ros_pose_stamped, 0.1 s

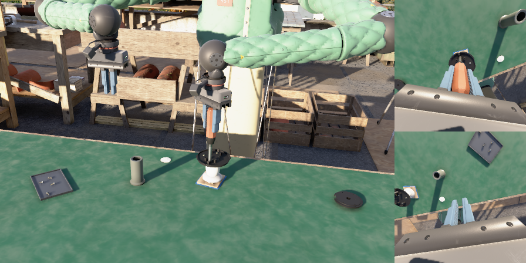R 705 -322 282, 0 0 -100, 1 -100 0, 12. L 736 1 209, 1 -1 -100, -64 -77 0, 29. Base. Camera 1753 144 668, -89 -16 -42, -19 98 3
right_pose: {position: {x: 0.7052, y: -0.3223, z: 0.2825}, orientation: {x: 1.000, y: 0.004, z: -0.001, w: 0.000}}
right_gripper: {position: 0.0116}
left_pose: {position: {x: 0.7357, y: 0.0010, z: 0.2094}, orientation: {x: 0.941, y: -0.339, z: 0.003, w: 0.002}}
left_gripper: {position: 0.0286}
base: {forward: 0.0000, left: 0.0000, turn_left: 0.000}

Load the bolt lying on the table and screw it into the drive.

right_pose: {position: {x: 0.7052, y: -0.3222, z: 0.2824}, orientation: {x: 1.000, y: 0.004, z: -0.001, w: 0.000}}
left_pose: {position: {x: 0.7347, y: 0.0008, z: 0.2089}, orientation: {x: 0.941, y: -0.339, z: 0.003, w: 0.001}}
left_gripper: {position: 0.0000}
